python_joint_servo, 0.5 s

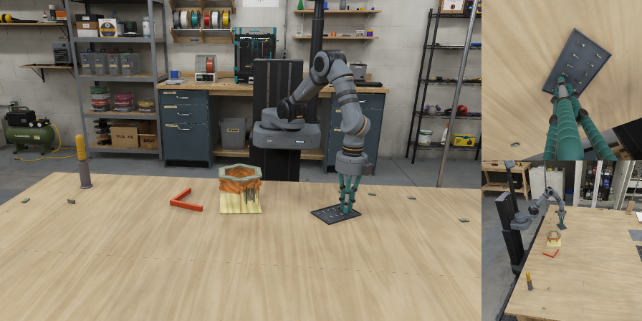R joints -24 -7 39 109 -10 37 7, 513 253 23, 0 0 -100, 27 -96 0, 12. Torso joints 681. Base. Camera 1677 -6 595, -94 -9 -33, -10 100 0
arm.servo_j([-0.421, -0.126, 0.688, 1.901, -0.169, 0.640, 0.114])
arm.gripper.move(0.012)
torso.move(0.681)
base.move(0.000, 0.000, 0.000)

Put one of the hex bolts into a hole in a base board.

arm.servo_j([-0.420, -0.126, 0.704, 1.903, -0.163, 0.619, 0.119])
